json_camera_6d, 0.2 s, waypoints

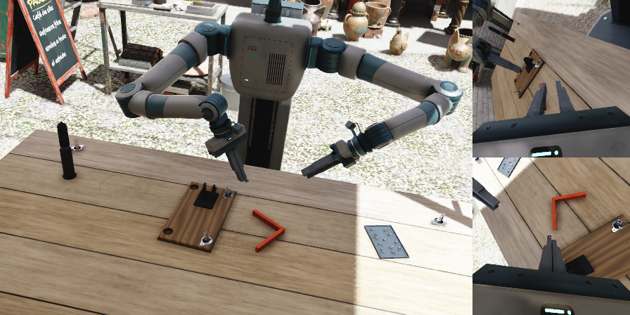R 18 62 1466, 34 83 45, -80 50 -33, 0. L 240 52 1505, -80 46 39, 53 23 82, 25. Base. Camera 982, 8 -84 -54
{"right": {"position": [0.018, 0.062, 1.466], "rotation": [0.501, 0.250, -0.829, -0.798, 0.505, -0.330], "gripper": 0.000}, "left": {"position": [0.240, 0.052, 1.505], "rotation": [-0.293, -0.856, 0.425, 0.528, 0.225, 0.819], "gripper": 0.025}, "base": [0.000, 0.000, 0.000]}

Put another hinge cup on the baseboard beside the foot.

{"right": {"position": [-0.008, 0.078, 1.442], "rotation": [0.765, 0.111, -0.634, -0.584, 0.535, -0.611], "gripper": 0.000}, "left": {"position": [0.285, 0.060, 1.506], "rotation": [-0.132, -0.689, 0.712, 0.647, 0.485, 0.589], "gripper": 0.025}, "base": [-0.001, 0.000, 0.000]}
